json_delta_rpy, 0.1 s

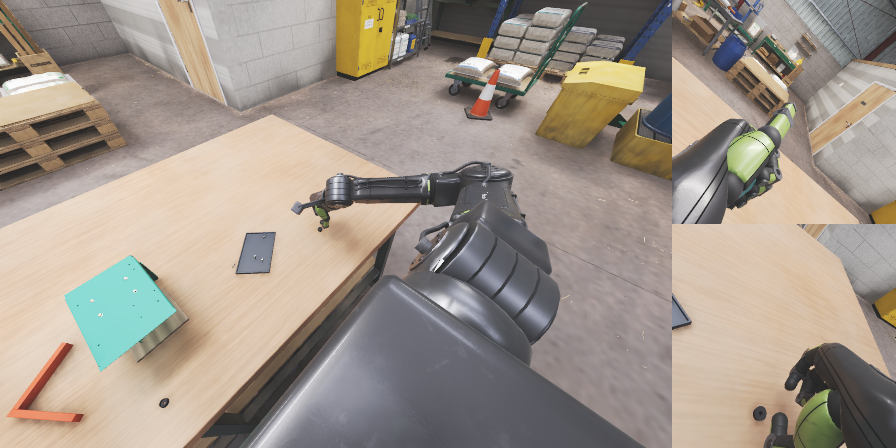R 439 -401 801, 0 1 -100, 92 -39 0, 15, tips 17 26 106, 17 68 108, 7 44 74, -10 40 66, -21 39 60. L 567 239 1122, 46 -88 -12, -88 -47 2, 0, tips 65 -96 80, 22 -36 65, 5 -34 70, -11 -34 72, -28 -40 76. Base. Head -49 49. Camera 73 -59 1364, 43 -49 -76, -75 -66 0

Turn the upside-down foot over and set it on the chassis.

{"right": {"position": {"x": 0.1, "y": 0.1, "z": -0.6}, "rotation": {"roll": -0.5, "pitch": 0.2, "yaw": -0.2}}}
